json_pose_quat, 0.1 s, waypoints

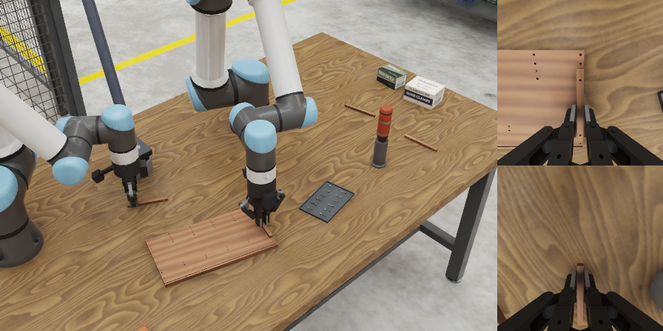R 137 -94 29, 0 -1 -100, -89 46 0, 9. L 451 120 39, 1 0 -100, 27 96 0, 10. Camera 1312 -627 1140, -60 49 -63, 65 76 -2
{"right": {"position": [0.137, -0.094, 0.029], "rotation": [0.003, 0.521, -0.853, 0.005], "gripper": 0.009}, "left": {"position": [0.451, 0.120, 0.039], "rotation": [0.003, 0.137, 0.991, 0.001], "gripper": 0.010}}

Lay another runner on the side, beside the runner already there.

{"right": {"position": [0.138, -0.092, 0.042], "rotation": [0.003, 0.518, -0.855, 0.005], "gripper": 0.000}, "left": {"position": [0.450, 0.120, 0.037], "rotation": [0.005, 0.139, 0.990, 0.002], "gripper": 0.020}}
